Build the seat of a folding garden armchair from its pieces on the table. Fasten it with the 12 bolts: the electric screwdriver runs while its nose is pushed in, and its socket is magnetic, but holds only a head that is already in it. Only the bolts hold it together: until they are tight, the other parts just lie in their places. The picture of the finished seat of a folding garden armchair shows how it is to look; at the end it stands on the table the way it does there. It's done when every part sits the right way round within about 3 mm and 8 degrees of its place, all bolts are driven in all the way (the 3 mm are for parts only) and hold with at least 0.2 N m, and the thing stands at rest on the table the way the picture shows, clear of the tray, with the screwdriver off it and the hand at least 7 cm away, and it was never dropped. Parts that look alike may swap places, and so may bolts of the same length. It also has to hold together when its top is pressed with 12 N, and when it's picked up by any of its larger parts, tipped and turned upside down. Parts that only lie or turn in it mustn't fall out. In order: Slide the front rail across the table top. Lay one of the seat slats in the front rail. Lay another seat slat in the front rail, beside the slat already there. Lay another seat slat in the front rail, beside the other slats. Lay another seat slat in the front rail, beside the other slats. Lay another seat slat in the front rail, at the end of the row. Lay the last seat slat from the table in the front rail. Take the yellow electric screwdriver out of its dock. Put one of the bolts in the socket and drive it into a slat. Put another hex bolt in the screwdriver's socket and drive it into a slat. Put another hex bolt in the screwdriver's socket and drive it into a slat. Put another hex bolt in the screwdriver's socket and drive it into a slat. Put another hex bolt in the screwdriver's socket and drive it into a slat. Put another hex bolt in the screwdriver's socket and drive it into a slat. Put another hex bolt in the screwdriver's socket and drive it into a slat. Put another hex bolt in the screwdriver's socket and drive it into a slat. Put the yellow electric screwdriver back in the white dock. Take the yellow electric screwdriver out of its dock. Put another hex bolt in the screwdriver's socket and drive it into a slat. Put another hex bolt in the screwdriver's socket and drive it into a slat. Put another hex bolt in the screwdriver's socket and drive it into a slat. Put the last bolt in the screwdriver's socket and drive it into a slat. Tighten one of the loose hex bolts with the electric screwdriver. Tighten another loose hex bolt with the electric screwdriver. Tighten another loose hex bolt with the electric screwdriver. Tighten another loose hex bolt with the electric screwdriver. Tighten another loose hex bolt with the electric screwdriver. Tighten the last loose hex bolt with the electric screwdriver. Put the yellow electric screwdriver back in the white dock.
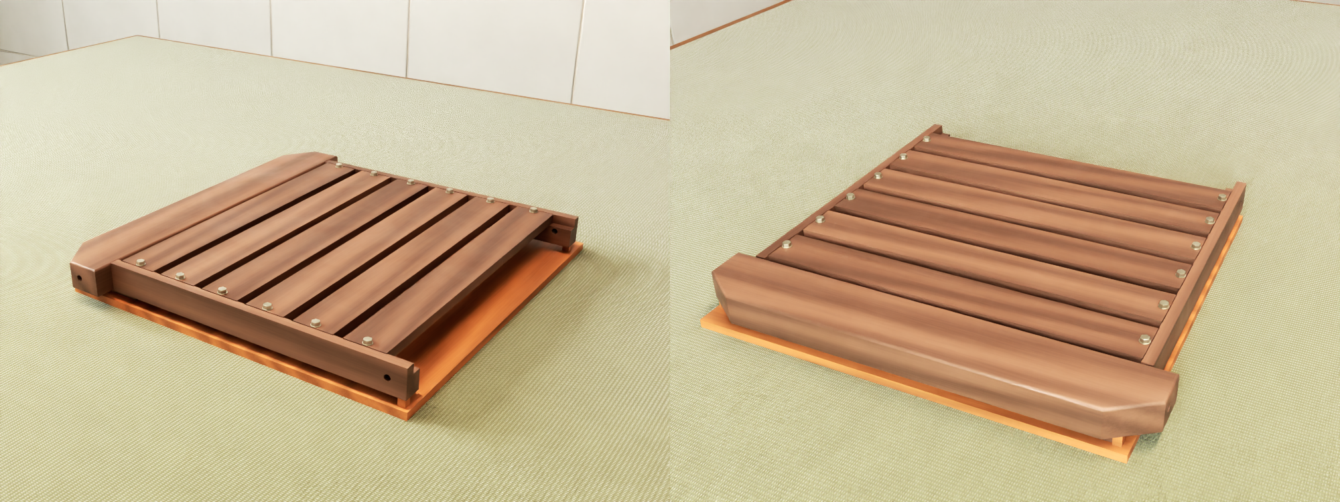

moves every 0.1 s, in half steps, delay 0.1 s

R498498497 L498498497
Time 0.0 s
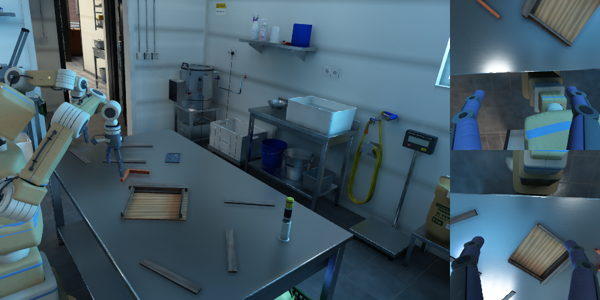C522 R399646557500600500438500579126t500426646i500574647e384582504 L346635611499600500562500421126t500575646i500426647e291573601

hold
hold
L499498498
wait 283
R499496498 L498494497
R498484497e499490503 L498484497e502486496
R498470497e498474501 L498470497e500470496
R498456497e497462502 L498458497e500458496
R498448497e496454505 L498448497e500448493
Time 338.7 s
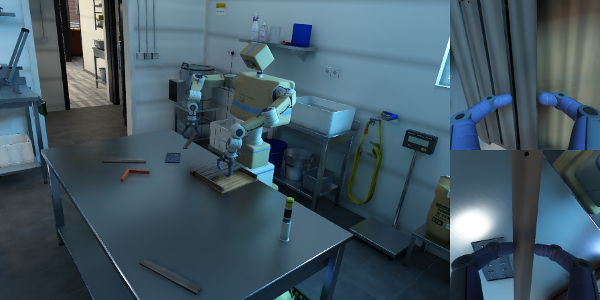C522 R457697786500600500599500485025t500478631i500519630e461605836 L512714702476593529562537431036t500527629i500474630e573623705

Li500499500
Lt500501500
L502492503t500503500i500497500
L503486505
L502472506491500494500
L500458507481500486500
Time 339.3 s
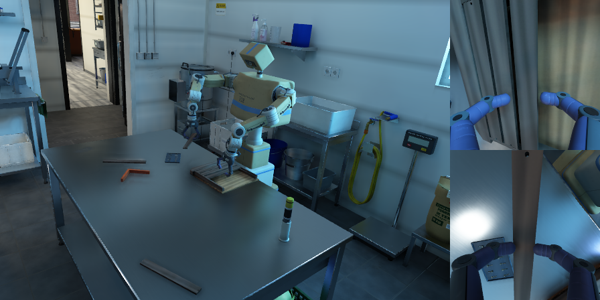C522 R457697786500600500599500485025t500478631i500519630e461605836 L513713703477593528562536430042t500530630i500471630e574622704

L498444508475500480500e463448512
L501436509472500478500
L502436506472500478500
L500450507474500478500
L500468504482500483500
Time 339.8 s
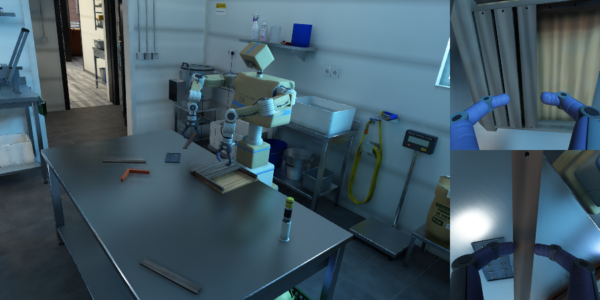C522 R457697786500600500599500485025t500478631i500519630e461605836 L512699703493600506566509425043t500530630i500470630e568610706

hold
L502494503
hold
hold
hold
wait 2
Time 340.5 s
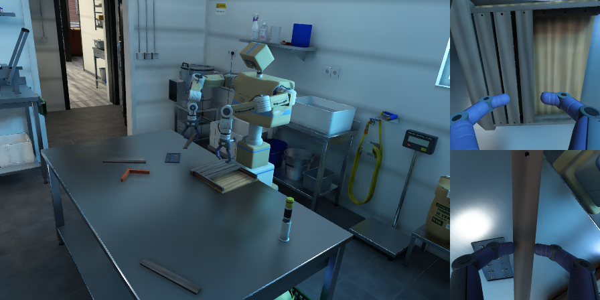C522 R456697786500600500599500485025t500478631i500519630e461605836 L512697703499600500566501425043t500530630i500470630e562607710

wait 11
R504494500497498499500
R508484495491490494500
R512476490484484489500
R516472485477480486500
R519470485474478486500
R518470484474478486500
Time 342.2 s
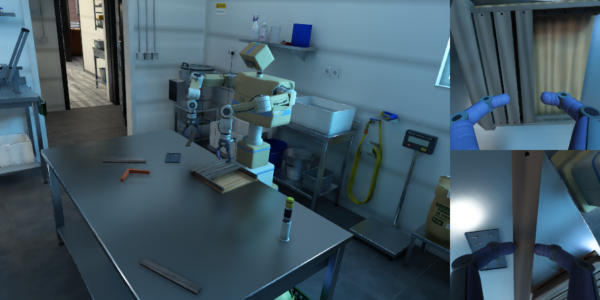C522 R458694784505600492600495493025t500478631i500519630e458604841 L512697703499600500566501425043t500530630i500470630e562607710

R518472484473480484500
R520474483471480485500
R521474484470482486500 L502492506502506503500
R519474485468482487500 L500482514512518511500
R518476484468484487500 L496472524520528520500e534484476
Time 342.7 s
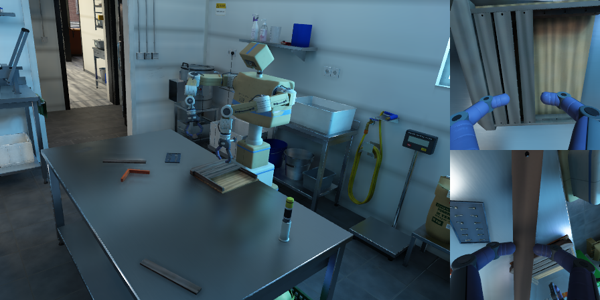C522 R464686778522592468597482517025t500478631i500519630e452605853 L512696703498600501565502424043t500530630i500470630e563607710

R520476483468484487500 L492466531526538526500
R520478480466486488500 L490462537528542532500
R520482483466488488500 L490464540528544537500
R519478481466488488500 L489462535525542539500
R517482482466488488500 L489464535522540543500
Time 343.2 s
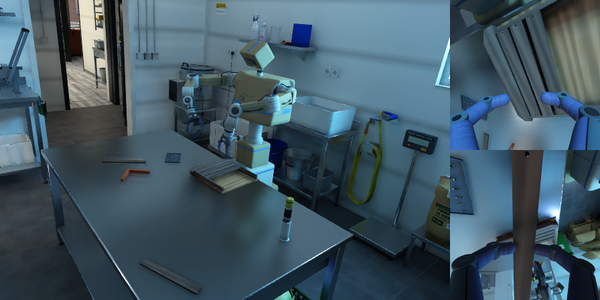C522 R468681773536579450592480534024t500478631i500519630e450610863 L509689711481596522538528412043t500530630i500470630e575604702

R517484482465490486500 L488464536521538544500
R518484484465492486500 L487462539520538546500
R517484482464494488500 L485462540518536550500
R519488481464494488500e503552512 L484464539516532551500
R519488481464494488500 L483466540514530552500e526534493
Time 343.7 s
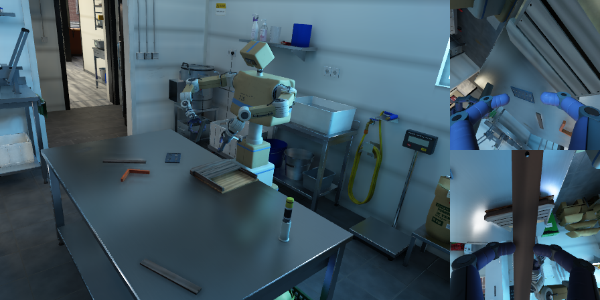C522 R473676766549554431586484549024t500478631i500519630e450619869 L504679722458575552485550415043t500530630i500470630e587609697

R517488482464496488500 L482468542513528554500
R516484480464496488500 L479466544512526556500
R520490483465498486500 L476474548510522557500
R521492482465498486500 L471476552510518560500
R520492480464498488500 L466480555510514560500
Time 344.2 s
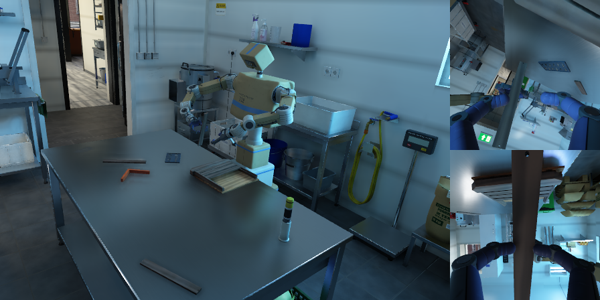C522 R477673761556527422582491556024t500478631i500519630e453633869 L499671732446547569445543428043t500530630i500470630e593619696

R520492483466500488500 L460486561510512560500
R517492487472502489500 L455490564507508560500
R512494492481502493500 L457492563506504553500
R505496497491500496500 L467494549505502542500
R503496501496500498500 L478496533503500527500
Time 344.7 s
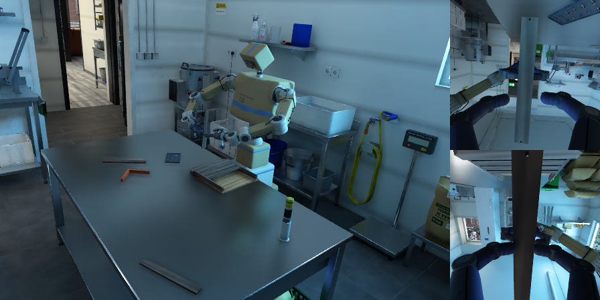C522 R482671756558498419581500558024t500478631i500519630e459644866 L487666748439508579422509438043t500530630i500470630e587634702

L489498516503498512500
hold
hold
R503498501i500483490
hold
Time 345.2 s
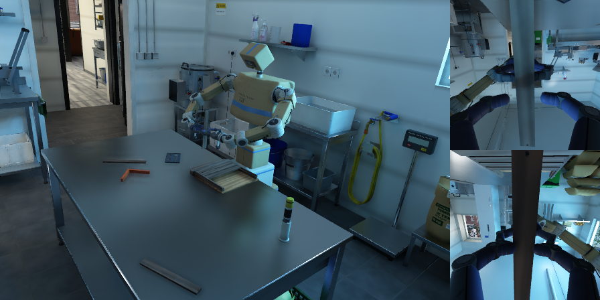C522 R482671756558496419581500558024t500478631i500519630e460645865 L484665752438499579421500438043t500530630i500470630e584639706

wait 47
L500496504
L496498509501494502500
L492500517502488503500
L490500518502490503500
L487496517502494503500
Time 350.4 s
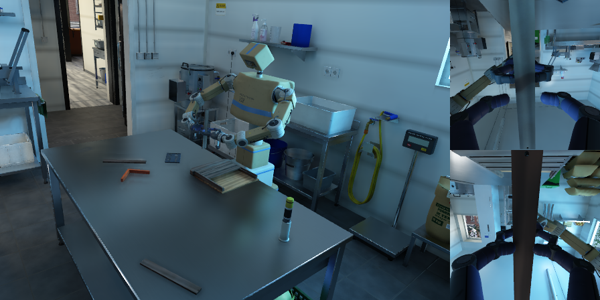C522 R482671756558497419581500558024t500478631i500519630e460645865 L483666754435498576424500435043t500530630i500470630e585641706

L487496517
L491496515
L496496509
hold
Lt500496500i500502500
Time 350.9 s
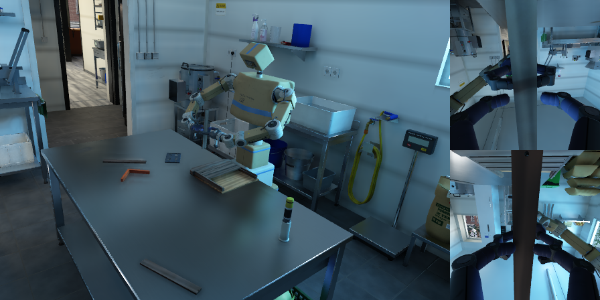C522 R482671756558497419581500558024t500478631i500519630e460645865 L480666757433496574426500433043t500530630i500470630e583643708

Lt500493500i500505500
hold
Lt500496500i500505500
Lt500498500i500505500
Lt500503500i500505500
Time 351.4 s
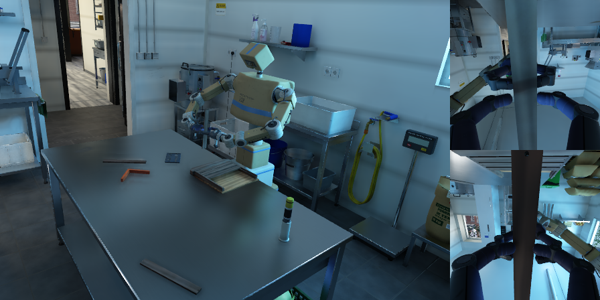C522 R482671756558497419581500558024t500478631i500519630e460645865 L480666757433496574426500433032t500524630i500475630e583643708

Li500505500
Lt500501500i500501500
Lt500496498i500505497
Lt500491497i500510495
Lt500490496i500513493
